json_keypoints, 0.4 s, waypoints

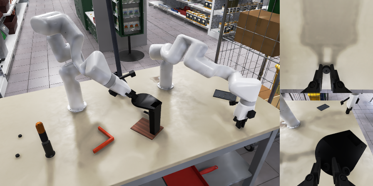R 386 -43 226, 0 71 -71, 100 0 0, 27. L 631 514 28, 0 0 -100, 0 100 0, 18. Camera 1282 -328 856, -78 29 -55, 36 93 -3
{"right": {"points": [386.6, -127.9, 310.9, 362.8, -43.0, 226.2, 409.6, -42.9, 226.1]}, "left": {"points": [631.6, 514.8, 147.9, 631.5, 533.2, 27.8, 631.5, 495.5, 28.0]}}

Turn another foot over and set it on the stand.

{"right": {"points": [407.2, -161.0, 341.5, 383.5, -47.9, 301.6, 430.2, -47.8, 301.4]}, "left": {"points": [602.3, 480.1, 218.8, 602.2, 459.3, 99.6, 602.2, 428.8, 109.1]}}
